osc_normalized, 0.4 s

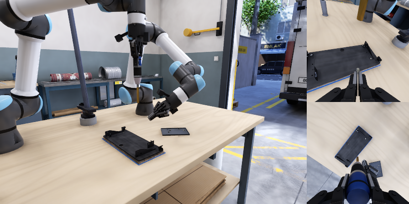R 433 71 386, -1 0 -100, -61 79 1, 35. L 453 145 124, -46 -67 -59, -88 42 21, 2. Camera 1067 -408 379, -72 66 -22, 67 74 0

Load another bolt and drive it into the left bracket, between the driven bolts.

[0.039, 0.002, -0.004, -0.003, -0.003, 0.046, 0.40, -0.029, -0.316, 0.136, -0.499, 0.073, -0.432, 1.00]
